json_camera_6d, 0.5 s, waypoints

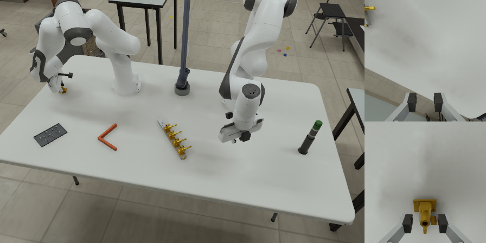R -762 -219 1632, 17 63 76, 16 74 -65, 38. L 249 80 1159, -2 70 72, 91 -28 30, 26. Camera 1075, 2 -70 -72
{"right": {"position": [-0.762, -0.219, 1.632], "rotation": [0.972, -0.233, -0.020, 0.164, 0.741, -0.651], "gripper": 0.038}, "left": {"position": [0.249, 0.080, 1.159], "rotation": [-0.408, -0.663, 0.628, 0.913, -0.279, 0.298], "gripper": 0.026}}

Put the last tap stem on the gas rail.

{"right": {"position": [-0.760, -0.208, 1.646], "rotation": [0.973, -0.230, -0.019, 0.162, 0.741, -0.651], "gripper": 0.000}, "left": {"position": [0.249, 0.080, 1.159], "rotation": [-0.408, -0.663, 0.628, 0.913, -0.279, 0.298], "gripper": 0.026}}
